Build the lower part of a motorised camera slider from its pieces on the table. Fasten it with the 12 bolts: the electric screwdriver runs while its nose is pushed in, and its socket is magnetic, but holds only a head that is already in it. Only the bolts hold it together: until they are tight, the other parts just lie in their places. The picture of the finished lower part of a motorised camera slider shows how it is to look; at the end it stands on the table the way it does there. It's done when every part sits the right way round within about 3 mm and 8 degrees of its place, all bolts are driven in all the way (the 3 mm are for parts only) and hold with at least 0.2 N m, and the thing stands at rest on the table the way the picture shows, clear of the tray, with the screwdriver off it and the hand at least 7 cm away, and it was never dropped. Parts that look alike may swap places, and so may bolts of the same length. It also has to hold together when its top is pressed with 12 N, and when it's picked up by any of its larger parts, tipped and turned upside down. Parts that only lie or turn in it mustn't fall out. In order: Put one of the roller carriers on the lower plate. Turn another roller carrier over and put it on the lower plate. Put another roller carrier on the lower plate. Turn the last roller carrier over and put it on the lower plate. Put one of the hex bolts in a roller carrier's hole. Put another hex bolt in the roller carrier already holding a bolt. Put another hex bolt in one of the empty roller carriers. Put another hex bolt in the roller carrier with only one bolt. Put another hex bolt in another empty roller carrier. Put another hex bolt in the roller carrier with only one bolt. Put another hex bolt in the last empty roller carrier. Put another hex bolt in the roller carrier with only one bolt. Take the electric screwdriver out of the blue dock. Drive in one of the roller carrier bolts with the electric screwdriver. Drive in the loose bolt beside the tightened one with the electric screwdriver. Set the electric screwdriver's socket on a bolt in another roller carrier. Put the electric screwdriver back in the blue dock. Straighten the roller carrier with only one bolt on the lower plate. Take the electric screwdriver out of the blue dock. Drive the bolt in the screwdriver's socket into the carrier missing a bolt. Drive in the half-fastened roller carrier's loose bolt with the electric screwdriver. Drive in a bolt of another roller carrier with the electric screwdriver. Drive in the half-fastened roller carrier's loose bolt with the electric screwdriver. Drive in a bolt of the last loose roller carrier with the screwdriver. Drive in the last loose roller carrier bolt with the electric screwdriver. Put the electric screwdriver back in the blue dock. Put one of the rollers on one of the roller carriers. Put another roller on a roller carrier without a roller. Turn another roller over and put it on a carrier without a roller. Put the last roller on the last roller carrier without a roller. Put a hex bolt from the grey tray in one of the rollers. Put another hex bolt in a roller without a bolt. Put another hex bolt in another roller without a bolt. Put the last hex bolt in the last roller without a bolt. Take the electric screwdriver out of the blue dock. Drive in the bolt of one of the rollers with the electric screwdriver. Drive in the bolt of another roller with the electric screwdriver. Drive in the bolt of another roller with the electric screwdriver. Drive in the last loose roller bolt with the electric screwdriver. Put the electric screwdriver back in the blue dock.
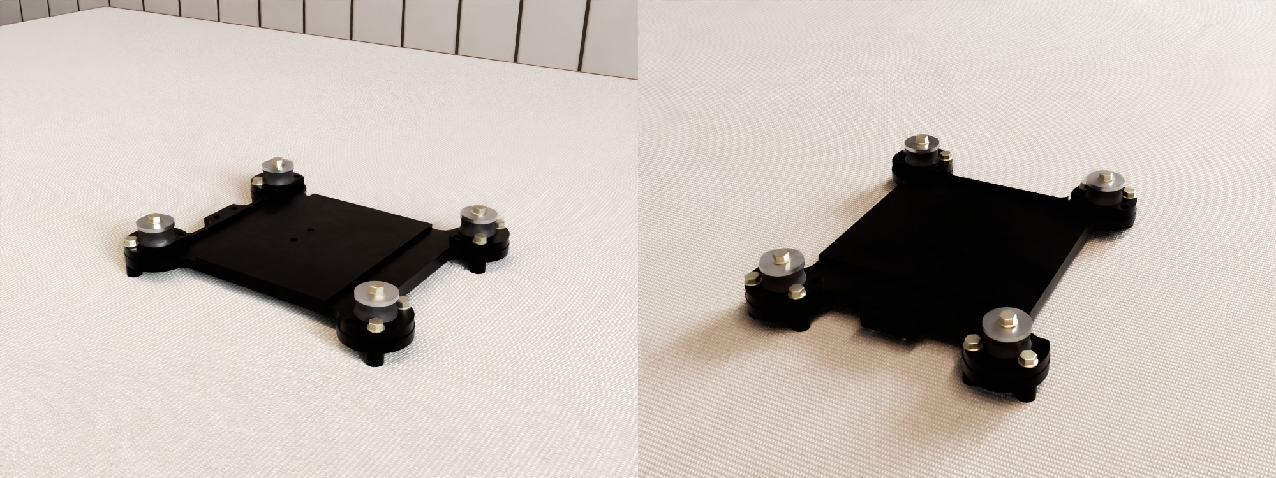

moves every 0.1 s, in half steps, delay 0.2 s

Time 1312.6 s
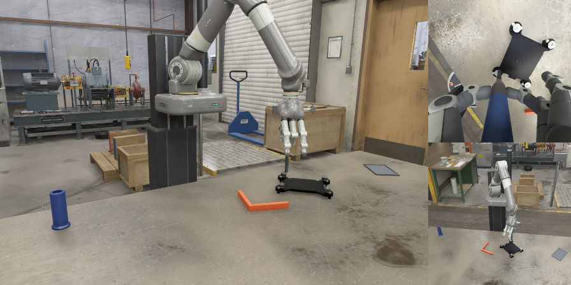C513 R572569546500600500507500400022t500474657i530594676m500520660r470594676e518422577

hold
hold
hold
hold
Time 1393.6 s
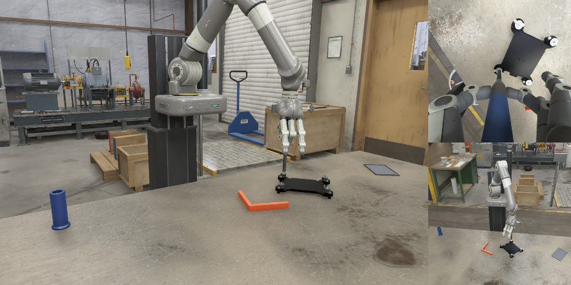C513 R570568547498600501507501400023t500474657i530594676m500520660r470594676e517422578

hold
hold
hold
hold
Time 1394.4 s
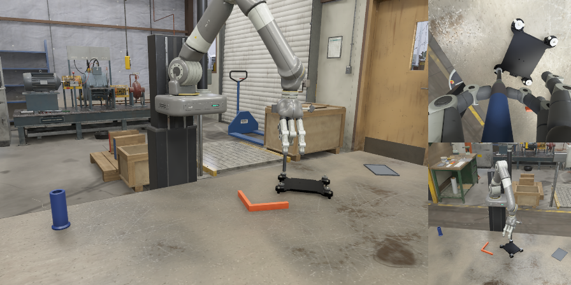C513 R570568547498600501507501400023t500474657i530594676m500520660r470594676e517422578

hold
hold
hold
hold
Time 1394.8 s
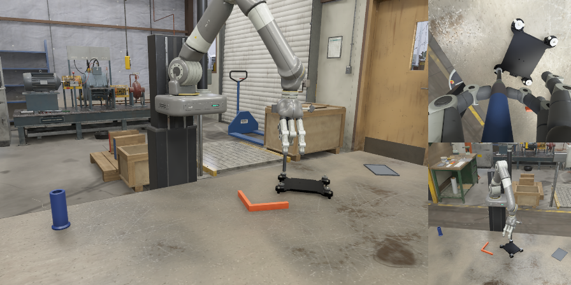C513 R570568547498600501507501400023t500474657i530594676m500520660r470594676e517422578

hold
hold
hold
hold
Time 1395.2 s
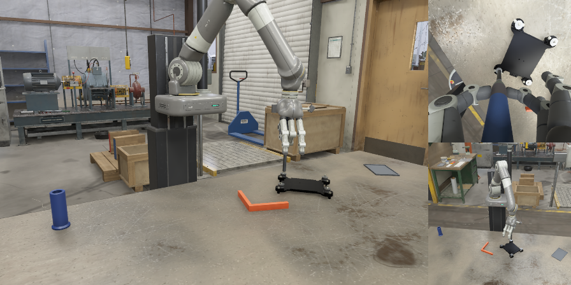C513 R570568547498600501507501400023t500474657i530594676m500520660r470594676e517422578

hold
hold
hold
hold
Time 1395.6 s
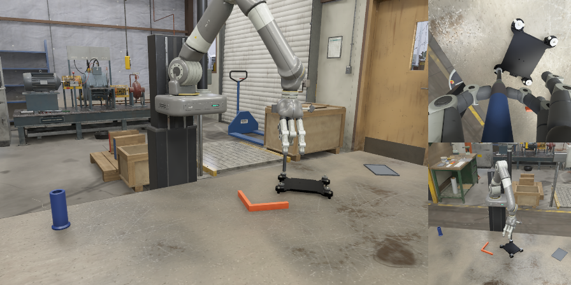C513 R570568547498600501507501400023t500474657i530594676m500520660r470594676e517422578

hold
hold
hold
hold
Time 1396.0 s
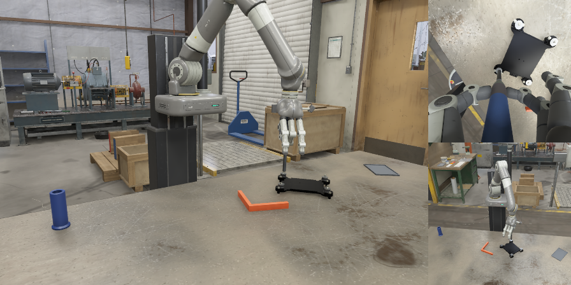C513 R570568547498600501507501400023t500474657i530594676m500520660r470594676e517422578

hold
hold
hold
hold
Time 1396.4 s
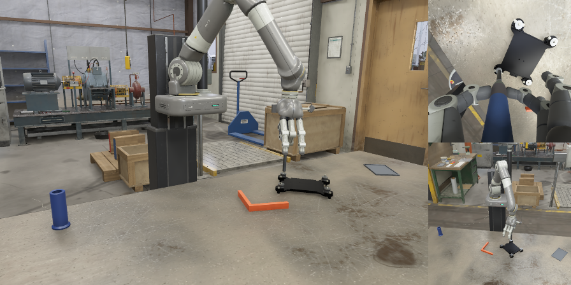C513 R570568547498600501507501400023t500474657i530594676m500520660r470594676e517422578

hold
hold
hold
hold
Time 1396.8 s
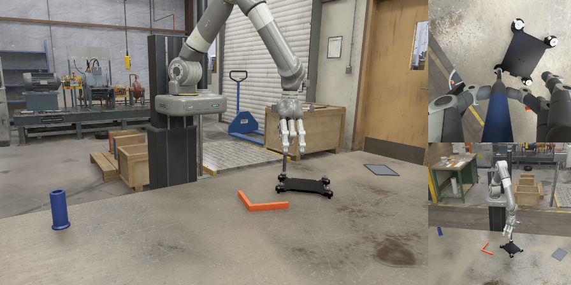C513 R570568547498600501507501400023t500474657i530594676m500520660r470594676e517422578

hold
R498500501
R498502501
R498502501
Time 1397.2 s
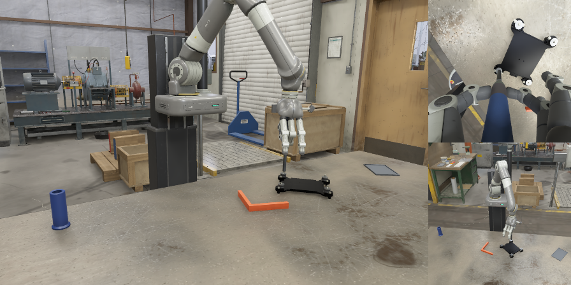C513 R570568547498600501507501400023t500474657i530594676m500520660r470594676e517422578

hold
R497502500
R496502501
hold
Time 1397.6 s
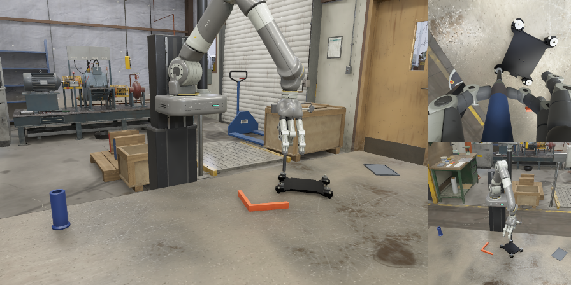C513 R570568547498600500507501400023t500474657i530594676m500520660r470594676e517422578

hold
hold
hold
hold
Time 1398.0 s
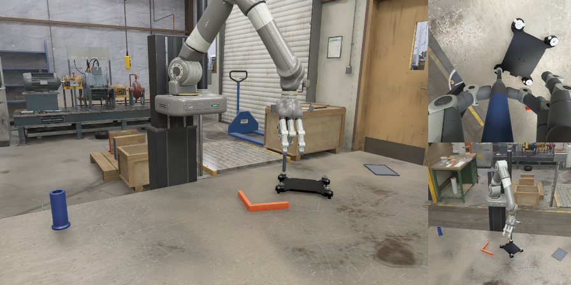C513 R570568547499600500507500400023t500474657i530594676m500520660r470594676e517422578

hold
hold
hold
hold
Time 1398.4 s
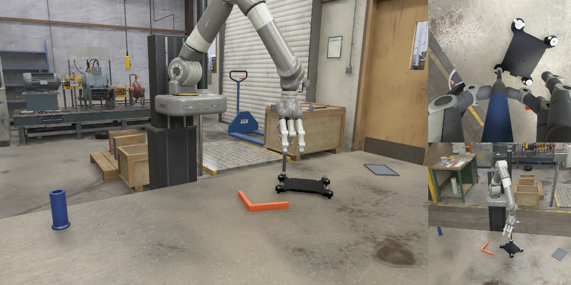C513 R570568547499600500507500400023t500474657i530594676m500520660r470594676e517422578

hold
hold
hold
hold
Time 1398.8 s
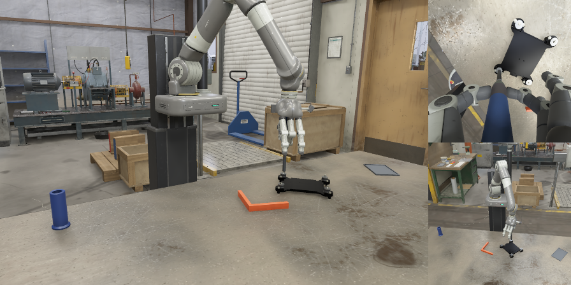C513 R570568547499600500507500400023t500474657i530594676m500520660r470594676e517422578

hold
hold
hold
hold
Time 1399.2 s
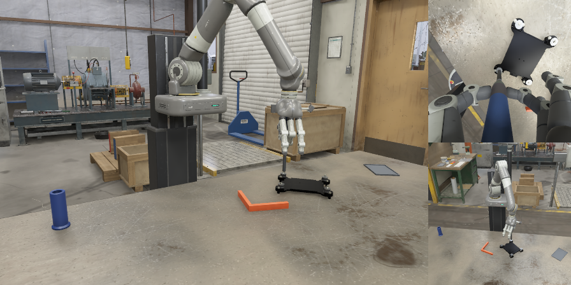C513 R570568547499600500507500400023t500474657i530594676m500520660r470594676e517422578

hold
hold
hold
hold
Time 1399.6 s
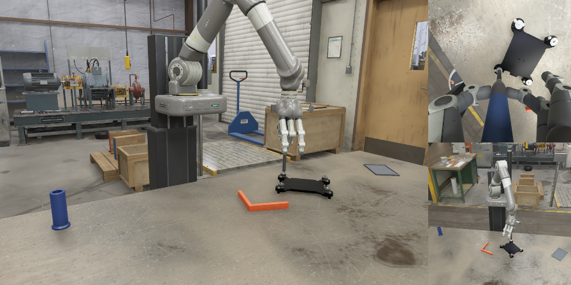C513 R570568547499600500507500400023t500474657i530594676m500520660r470594676e517422578

hold
hold
hold
hold
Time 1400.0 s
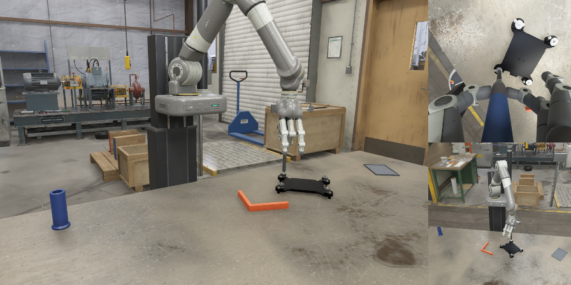C513 R570568547499600500507500400023t500474657i530594676m500520660r470594676e517422578

hold
hold
hold
hold
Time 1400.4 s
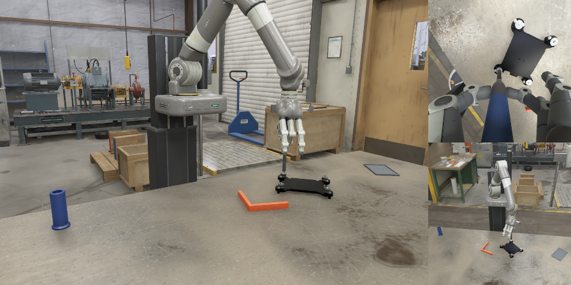C513 R570568547499600500507500400023t500474657i530594676m500520660r470594676e517422578

hold
hold
hold
hold
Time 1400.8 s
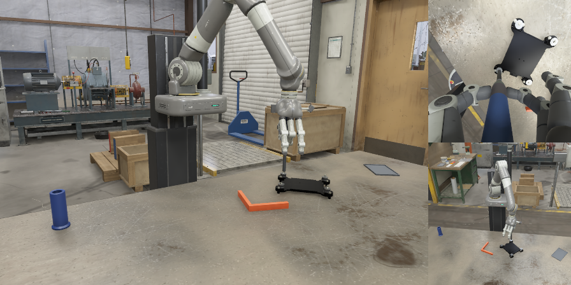C513 R570568547499600500507500400023t500474657i530594676m500520660r470594676e517422578

hold
hold
hold
hold
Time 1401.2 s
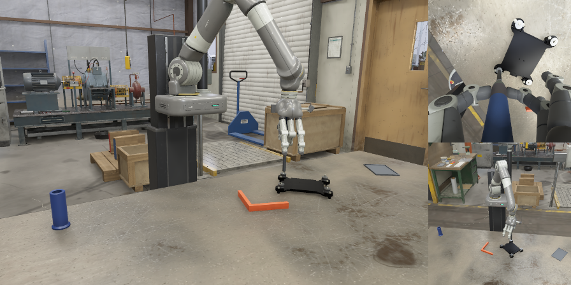C513 R570568547499600500507500400023t500474657i530594676m500520660r470594676e517422578

hold
hold
hold
hold
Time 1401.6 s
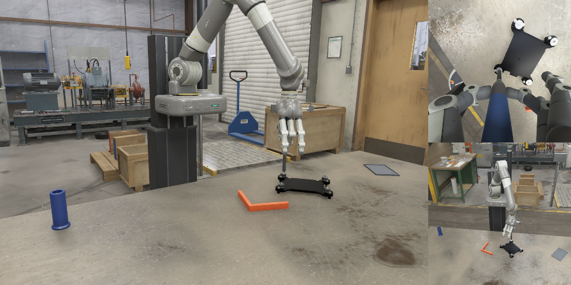C513 R570568547499600500507500400023t500474657i530594676m500520660r470594676e517422578

hold
hold
hold
hold
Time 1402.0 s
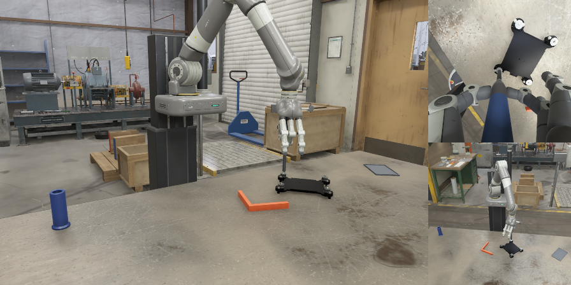C513 R570568547499600500507500400023t500474657i530594676m500520660r470594676e517422578

hold
hold
hold
hold
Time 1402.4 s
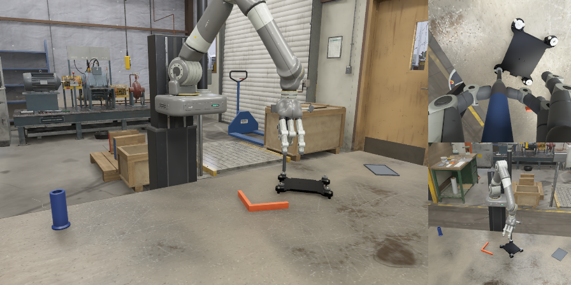C513 R570568547499600500507500400023t500474657i530594676m500520660r470594676e517422578

hold
hold
hold
hold
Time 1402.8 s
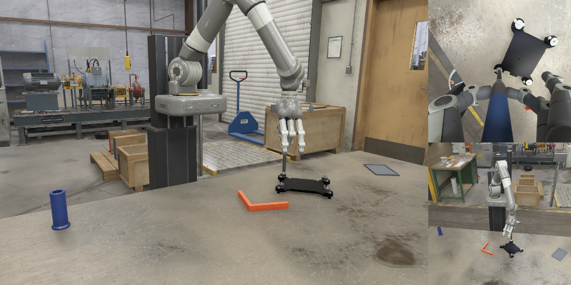C513 R570568547499600500507500400023t500474657i530594676m500520660r470594676e517422578

hold
hold
hold
hold
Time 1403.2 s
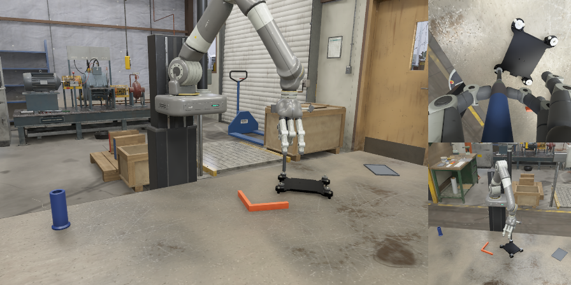C513 R570568547499600500507500400023t500474657i530594676m500520660r470594676e517422578

hold
hold
hold
hold
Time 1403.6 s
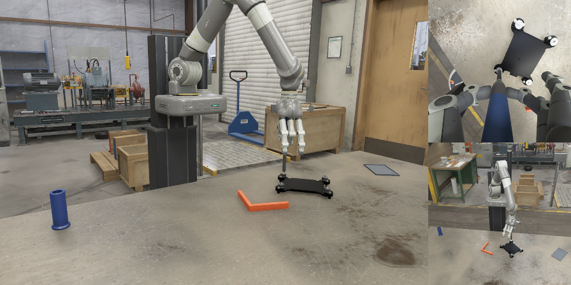C513 R570568547499600500507500400023t500474657i530594676m500520660r470594676e517422578

hold
hold
hold
hold
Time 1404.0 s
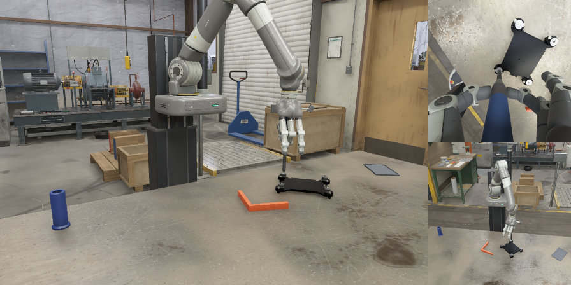C513 R570568547499600500507500400023t500474657i530594676m500520660r470594676e517422578

hold
hold
hold
hold
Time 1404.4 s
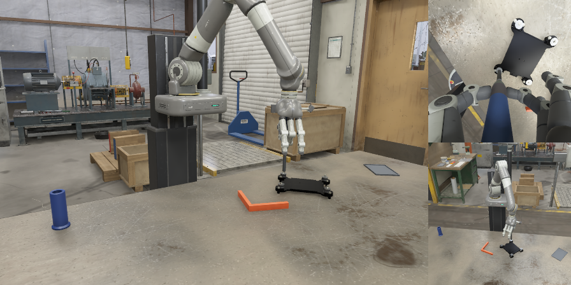C513 R570568547499600500507500400023t500474657i530594676m500520660r470594676e517422578

hold
hold
hold
hold
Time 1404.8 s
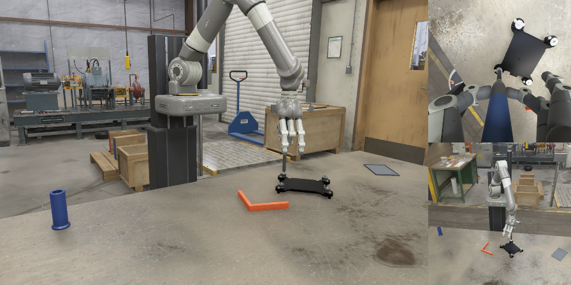C513 R570568547499600500507500400023t500474657i530594676m500520660r470594676e517422578

hold
hold
hold
hold
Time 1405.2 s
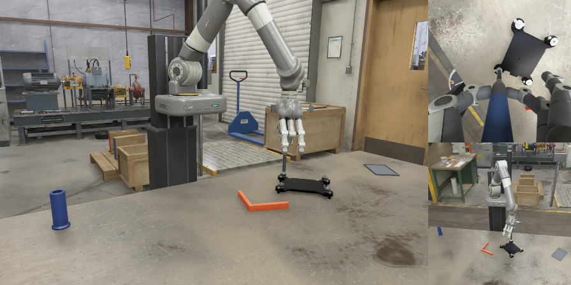C513 R570568547499600500507500400023t500474657i530594676m500520660r470594676e517422578

hold
hold
hold
hold
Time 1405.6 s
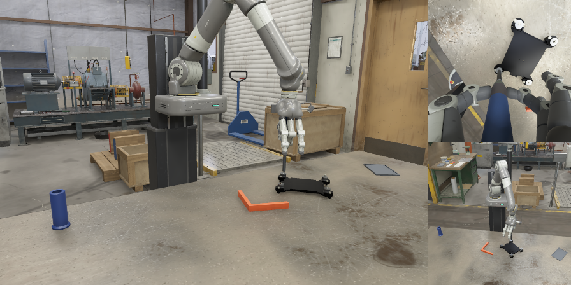C513 R570568547499600500507500400023t500474657i530594676m500520660r470594676e517422578

hold
hold
hold
hold
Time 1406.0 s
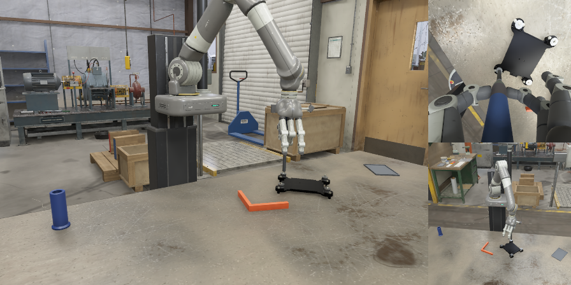C513 R570568547499600500507500400023t500474657i530594676m500520660r470594676e517422578

hold
hold
hold
hold
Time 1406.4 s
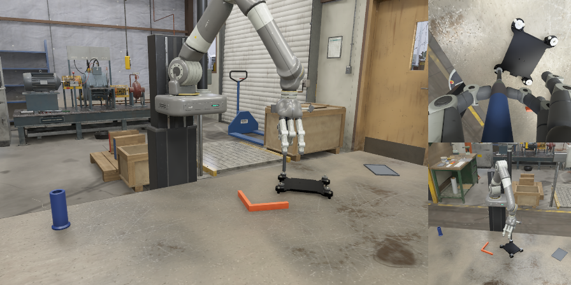C513 R570568547499600500507500400023t500474657i530594676m500520660r470594676e517422578

hold
hold
Rm500476487
hold
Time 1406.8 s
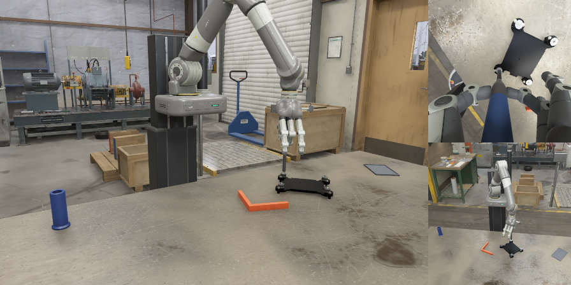C513 R570568547499600500507500400023t500474657i530594676m500520660r470594676e517422578

hold
hold
hold
hold
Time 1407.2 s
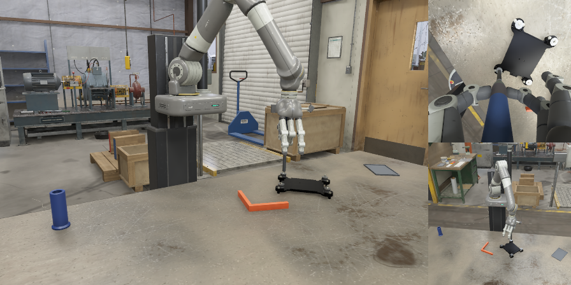C513 R570568547499600500507500400023t500474657i530594676m500520660r470594676e517422578

hold
hold
hold
hold
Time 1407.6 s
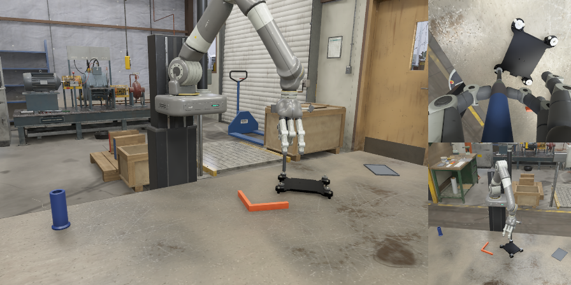C513 R570568547499600500507500400023t500474657i530594676m500520660r470594676e517422578

hold
hold
hold
R496500501
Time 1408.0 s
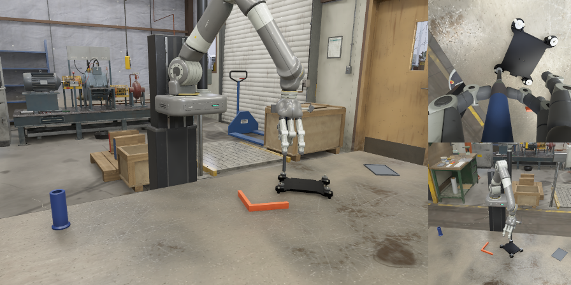C513 R570568547499600500507500400023t500474657i530594676m500520660r470594676e517422578

hold
hold
R498502501
hold
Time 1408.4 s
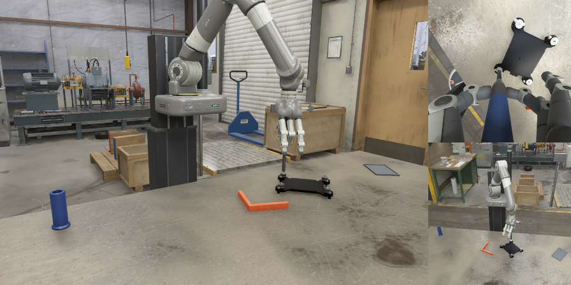C513 R569568548499600500507501400023t500474657i530594676m500520660r470594676e517422578

hold
hold
hold
hold
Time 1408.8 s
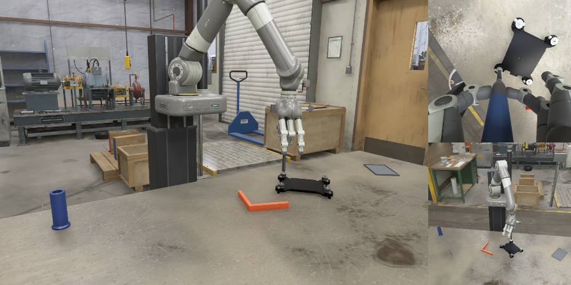C513 R569568548499600500507500400023t500474657i530594676m500520660r470594676e517422578

hold
hold
hold
hold
